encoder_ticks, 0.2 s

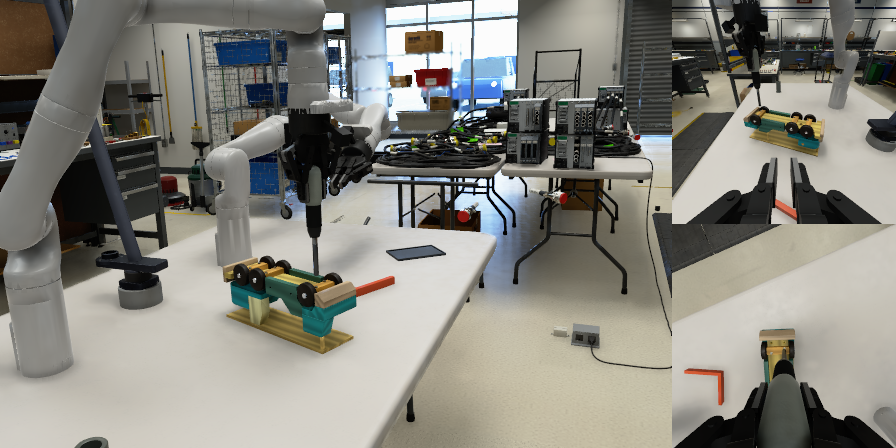R joints 31 29 2 67 -1 84 -51, 509 -74 311, -1 0 -100, -38 -93 0, 35. L joints -78 72 -85 107 4 61 88, 409 290 260, 0 -92 -39, -100 0 0, 14. Camera 990 -1062 509, -39 89 -24, 92 39 -4
2396,2381,2074,2807,2032,3009,1471,35,1165,2862,1077,3266,2097,2745,3055,14

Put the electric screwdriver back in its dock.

2396,2378,2074,2797,2032,3023,1471,25,1165,2863,1077,3266,2097,2745,3055,14
